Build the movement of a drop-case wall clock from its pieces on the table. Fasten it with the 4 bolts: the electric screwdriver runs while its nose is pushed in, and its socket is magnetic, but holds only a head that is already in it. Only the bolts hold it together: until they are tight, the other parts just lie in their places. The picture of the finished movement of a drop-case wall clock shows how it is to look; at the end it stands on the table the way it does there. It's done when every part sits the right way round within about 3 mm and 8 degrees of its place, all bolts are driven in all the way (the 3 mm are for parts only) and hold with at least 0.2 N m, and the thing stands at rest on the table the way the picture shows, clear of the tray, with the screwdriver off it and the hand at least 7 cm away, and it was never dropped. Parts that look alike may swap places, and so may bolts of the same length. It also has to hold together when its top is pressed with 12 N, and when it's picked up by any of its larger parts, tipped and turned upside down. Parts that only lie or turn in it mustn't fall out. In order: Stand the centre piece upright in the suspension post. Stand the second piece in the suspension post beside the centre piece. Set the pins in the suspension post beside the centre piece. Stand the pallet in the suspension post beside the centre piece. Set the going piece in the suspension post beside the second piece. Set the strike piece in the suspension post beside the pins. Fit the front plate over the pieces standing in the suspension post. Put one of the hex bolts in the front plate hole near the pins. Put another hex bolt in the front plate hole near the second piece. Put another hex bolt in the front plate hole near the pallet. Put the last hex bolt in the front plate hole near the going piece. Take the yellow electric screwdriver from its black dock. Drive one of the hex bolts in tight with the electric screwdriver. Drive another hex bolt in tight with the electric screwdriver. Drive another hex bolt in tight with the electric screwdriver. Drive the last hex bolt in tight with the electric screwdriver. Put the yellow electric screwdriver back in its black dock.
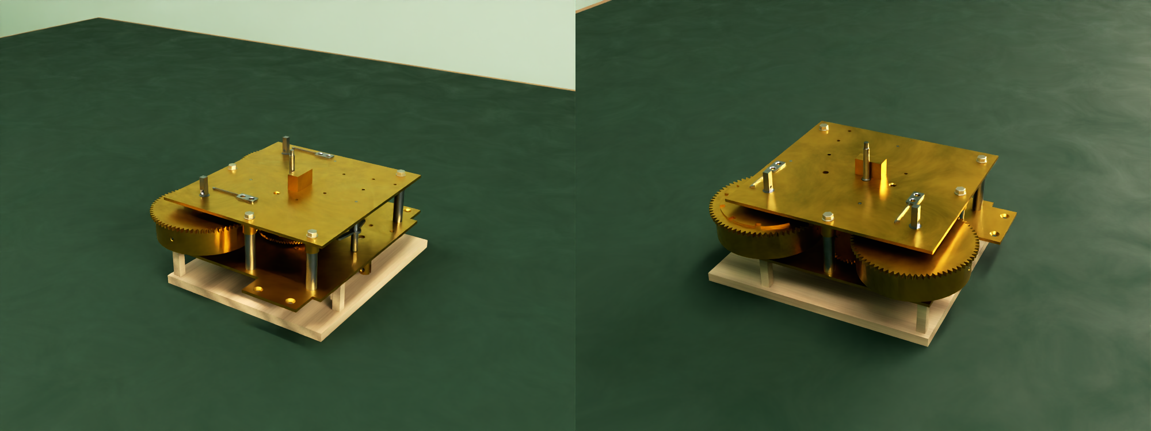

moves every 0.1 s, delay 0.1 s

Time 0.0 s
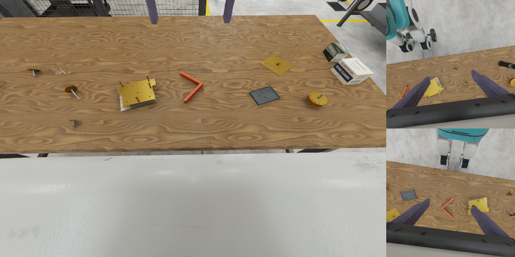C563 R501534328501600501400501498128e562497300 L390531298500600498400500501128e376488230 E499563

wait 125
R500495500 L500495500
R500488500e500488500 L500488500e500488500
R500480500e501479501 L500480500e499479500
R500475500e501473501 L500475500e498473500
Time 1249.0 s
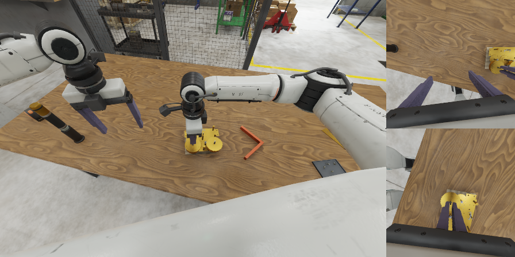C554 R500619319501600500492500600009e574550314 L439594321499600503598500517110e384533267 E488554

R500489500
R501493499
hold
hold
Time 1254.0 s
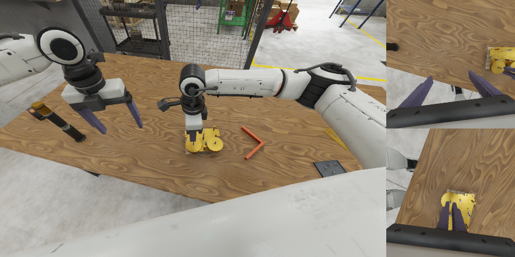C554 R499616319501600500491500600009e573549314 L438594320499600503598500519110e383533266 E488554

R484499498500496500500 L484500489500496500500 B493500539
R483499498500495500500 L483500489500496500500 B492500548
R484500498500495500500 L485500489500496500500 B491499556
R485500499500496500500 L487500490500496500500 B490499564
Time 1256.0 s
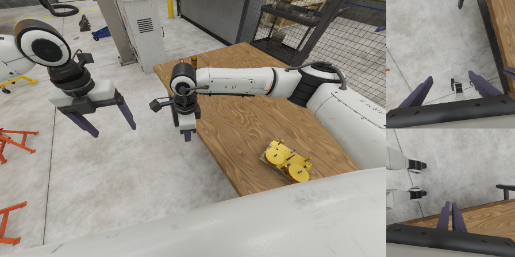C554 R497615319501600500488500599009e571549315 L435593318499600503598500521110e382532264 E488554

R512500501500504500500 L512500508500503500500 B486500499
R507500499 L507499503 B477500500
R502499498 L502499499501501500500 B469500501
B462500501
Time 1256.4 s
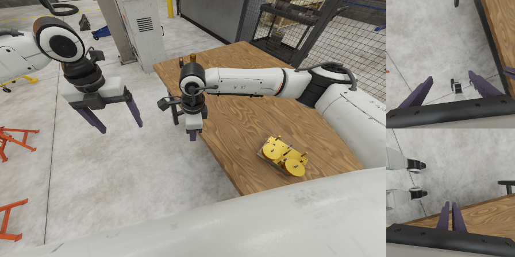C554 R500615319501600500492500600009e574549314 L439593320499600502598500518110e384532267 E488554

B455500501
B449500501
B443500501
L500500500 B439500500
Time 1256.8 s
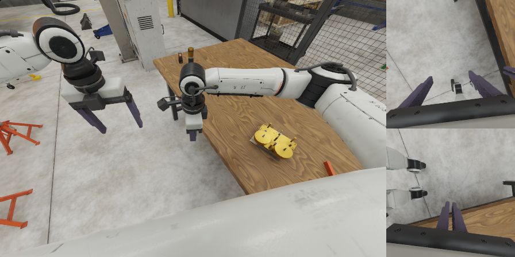C554 R500615319501600500492500600009e574549314 L439593320499600503598500518110e384532267 E488554

B435500500
B433500501
B431500501
B430500501
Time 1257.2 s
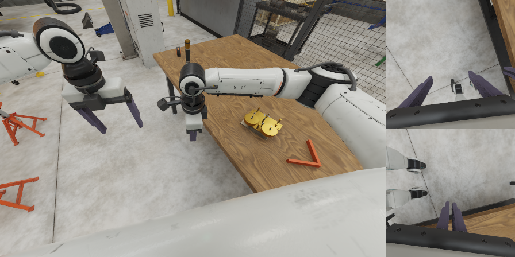C554 R500615319501600500492500600009e574549314 L439593320499600503598500518110e384532267 E488554

B431500501
B432500501
B435500501
B438500501
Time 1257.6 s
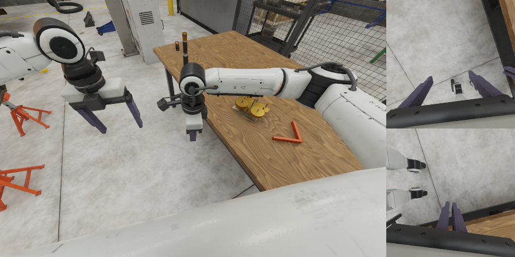C554 R500615319501600500492500600009e574549315 L439593321499600503598500518110e384532267 E488554

B443500500
L500500501 B448500500
B453500501
L500500500 B460500501
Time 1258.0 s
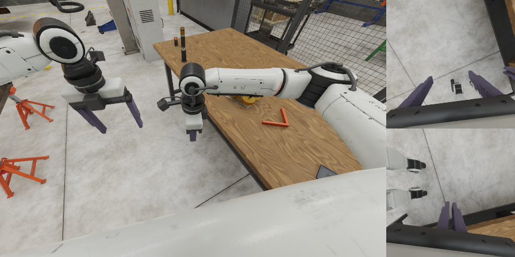C554 R500615319501600500492500600009e574549315 L439593321499600503598500518110e384532267 E488554

B468500500
B475500500
L500501502 B483500500
B492500500
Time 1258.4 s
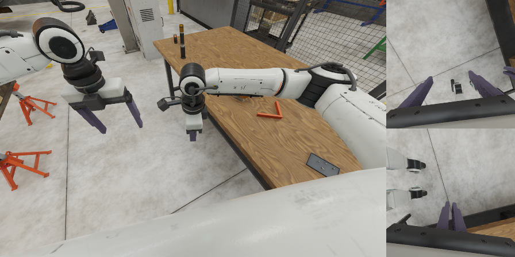C554 R500615319501600500492500600009e574549315 L439593321499600503598500518110e384532267 E488554

B500500497
R504501502499501500500 L503501503499501500500 B508500490
R509500501499502500500 L509501506499502500500 B515499479
R514500501500504500500 L514500509500504500500 B521499467
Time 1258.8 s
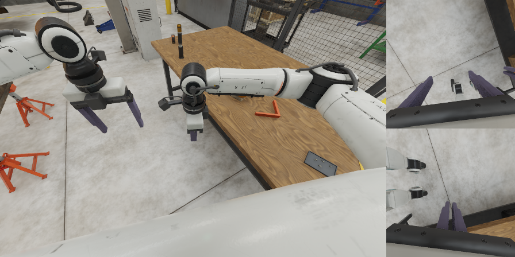C554 R502615319501600500493500600009e576549314 L441593322500600502599500516110e386532269 E488554

R517501501500505500500 L516500510500505500500 B528499457
R516501500500504500500 L516500509500504500500 B534499449
R514501500499504500500 L515501509500504500500 B539498441
R513501499499504500500 L514500508500504500500 B543497434
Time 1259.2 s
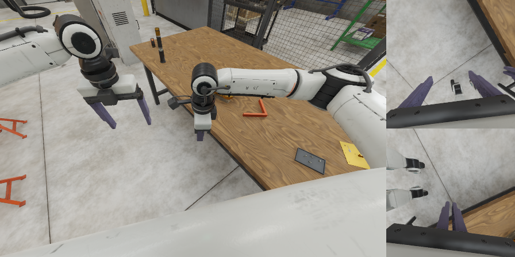C554 R509615319501600500500500600009e583548312 L448593325500600502600500509110e392532274 E488554

R512500499500503500500e512496497 L513500507500503500500e509496508 B547497429
R510500499500503500500 L510500506500503500500 B549497425
R507500499 L507500504 B551496423
R506500499500501500500 L506500502501501500500 B552496422
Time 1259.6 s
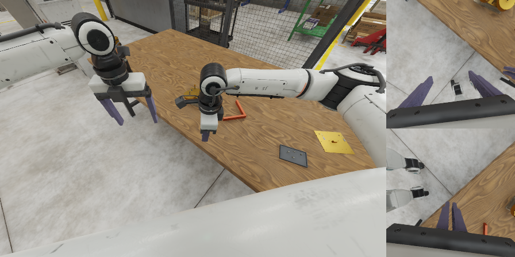C554 R513615318501600500504500600009e587548311 L452593328500600502600500505110e396531277 E488554

R504500500500501500500 L504500502501501500500 B551496422
B550496424
R499500500 L499500499 B547497428
R496500501500499500500 L496500497500499500500 B544497434
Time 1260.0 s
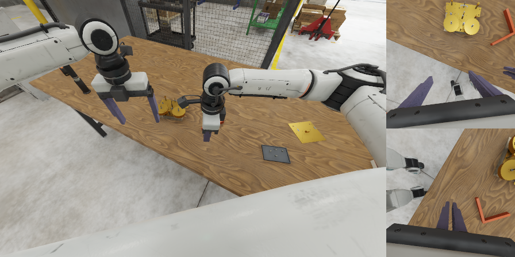C554 R514615318500600500505500600009e588548311 L453593328500600502600500504110e396531277 E488554

R493500500500498500500 L493500496500498500500 B540498440
R491499500500497500500 L491499495500497500500 B535498448
R490500500500497500500 L489499494500497500500 B528499456
R488500500501497500500 L488499493501497500500 B522499466
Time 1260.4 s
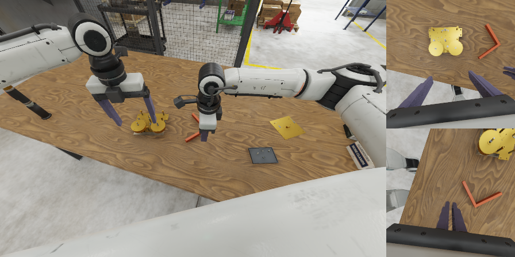C554 R510615319500600499502501600009e584548312 L449593326500600502600500508110e392532274 E488554

R486499500501496500500 L486500491501496500500 B516500476
R484499501500495500500 L484500490500495500500 B509500487
R483500500500495500500 L483500490500495500500
R485499499500496500500 L485499490500496500500
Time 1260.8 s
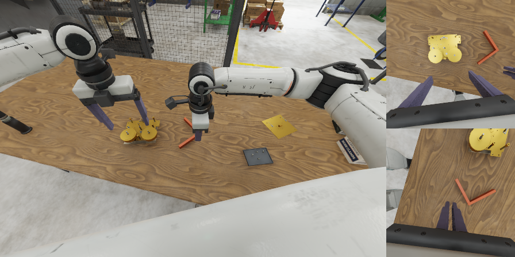C554 R504615319501600499495501600009e578548314 L442593322500600503599500515110e387532269 E488554

R489499499501497500500 L489499493500497500500
R494500500 L494500497
hold
hold
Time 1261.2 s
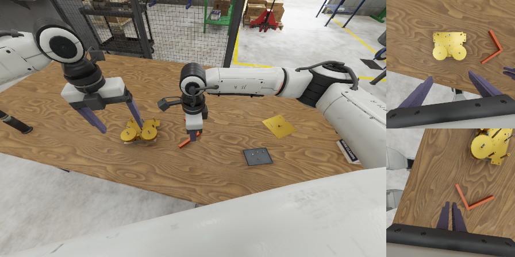C554 R500615319501600500492500600009e574548314 L439593321500600503598500518110e384532267 E488554

R500500500
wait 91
R503501501500501500500
R508502503500502500523
R516503505500505500500
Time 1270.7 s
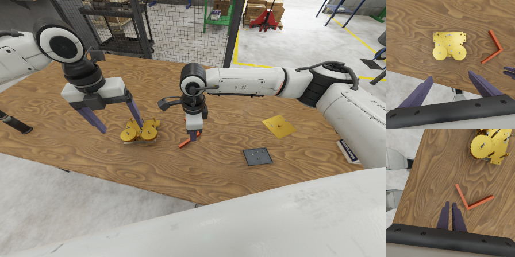C554 R501615319501600500493500600009e576548314 L439593321499600503598500518110e385532267 E488554

R523503508500508500500
R533505511500510500500
R542506513500512500500
R549506513500514500500
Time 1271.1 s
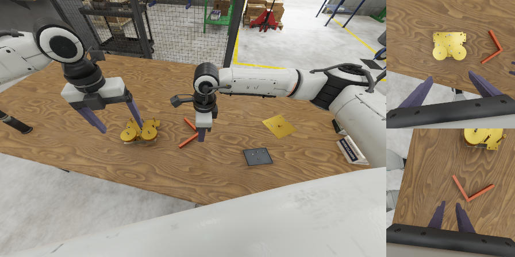C554 R513617323500600500506500600032e589548310 L439593321500600503598500518110e384532267 E488554

R553506513500515500500
R552505513500515500500
R548505513499515500500
R546506514499515499500
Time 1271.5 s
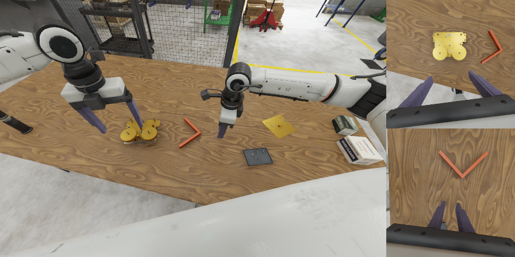C554 R535619329500600500528500596032e606548301 L439593321500600503598500518110e384532267 E488554

R547506516500515499500
R549507517500515500500
R551507516500515500500
R550507516500514499500
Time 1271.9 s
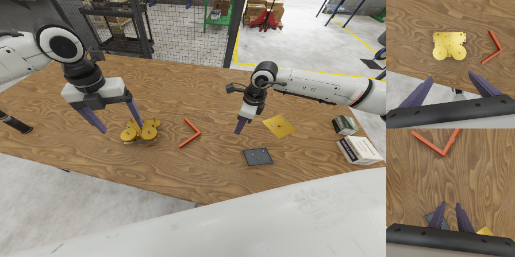C554 R555622336500600499550501587032e616546291 L439593321500600503598500518110e384532267 E488554

R549506517500514499500
R548506517500515500500
R548506516501515500500e510494489
R549507515501515499500
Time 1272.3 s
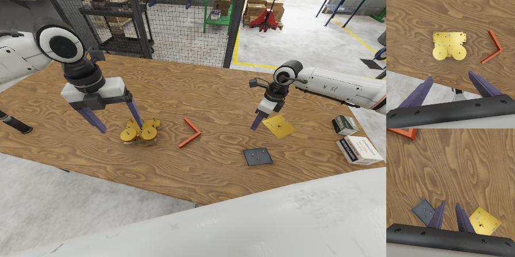C554 R576625343500600499568501574032e622545285 L439593321499600503598500518110e384532267 E488554

R549506515500515499500
R549506515500515500500
R547506516500515500500
R542506514500513499500
